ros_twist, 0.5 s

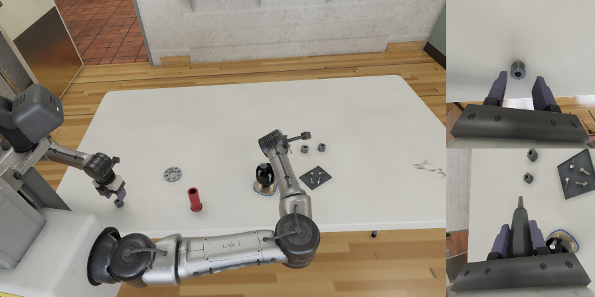R 578 -564 198, 69 -21 -69, -68 -52 -52, 32. L 352 63 70, 0 0 -100, -7 -100 0, 47. Base. Camera -167 -517 940, 68 17 -72, 18 -98 -6

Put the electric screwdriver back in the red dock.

right_twist: {linear: {x: -0.075, y: 0.205, z: 0.081}, angular: {x: 0.17, y: 0.51, z: -0.01}}
right_gripper: {position: 0.010}
left_twist: {linear: {x: 0.000, y: 0.000, z: 0.000}, angular: {x: 0.00, y: 0.00, z: 0.00}}
left_gripper: {position: 0.047}
cmd_vel: {linear: {x: 0.000, y: 0.000}, angular: {z: 0.000}}
